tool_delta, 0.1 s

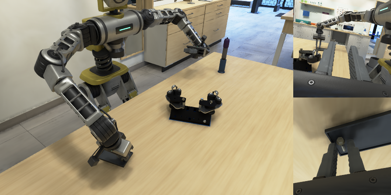R -88 613 606, 19 91 38, -88 0 47, 18. L 236 433 1247, -62 -26 -74, -77 4 63, 24. Base. Camera 638, 0 51 86, 100 0 0

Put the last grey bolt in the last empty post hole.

R502500505500500500500 L500500500500500500500
